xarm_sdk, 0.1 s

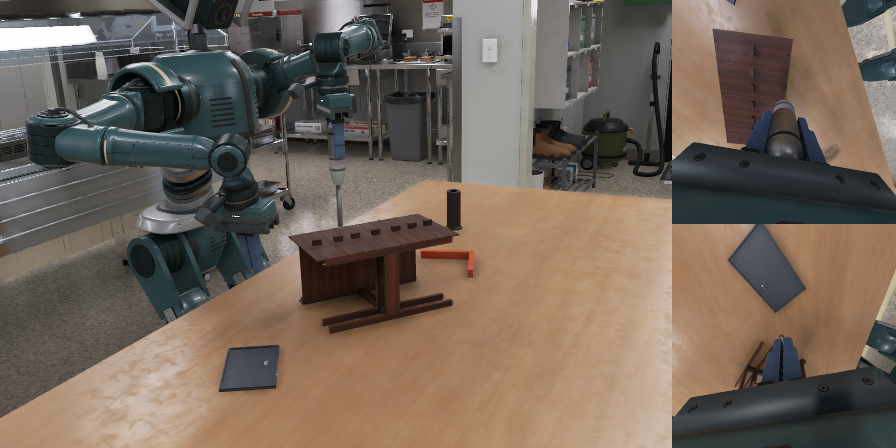R 415 -355 175, 1 18 -98, -99 -11 -3, 2. L 425 -62 324, 1 0 -100, -71 70 -1, 34. Base. Camera 1140 -1267 595, -49 82 -29, 86 50 -5
right.set_servo_cartesian([415.0, -355.0, 175.1, -178.5, 10.0, -83.4])
right.set_gripper_position(14)
left.set_servo_cartesian([424.5, -61.7, 323.9, -179.7, 0.2, -134.4])
left.set_gripper_position(260)
base.move(0.0, 0.0, 0.0)

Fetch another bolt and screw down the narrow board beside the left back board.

right.set_servo_cartesian([423.5, -322.1, 197.4, -172.2, 13.6, -61.5])
right.set_gripper_position(0)
left.set_servo_cartesian([424.8, -61.7, 317.9, -179.7, 0.1, -134.4])
left.set_gripper_position(0)
base.move(0.0, 0.2, 0.0)
